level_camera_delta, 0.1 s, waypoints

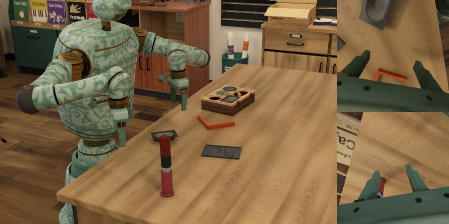R -179 675 1433, 1 100 0, -19 0 98, 54. L 20 719 1861, 0 100 0, -41 0 91, 92. Base. Camera 855, -1 38 93, 100 3 0

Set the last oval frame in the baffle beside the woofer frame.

R500500501501500499500 L471506457499501500500 B500499500
